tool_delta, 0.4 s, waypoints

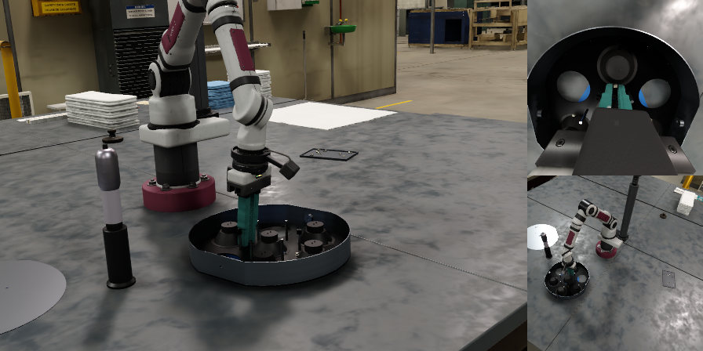R -50 412 1053, -10 99 7, 59 0 80, 10. Camera 435, -1 27 96, 100 5 0

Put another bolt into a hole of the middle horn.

R507505447500500500500
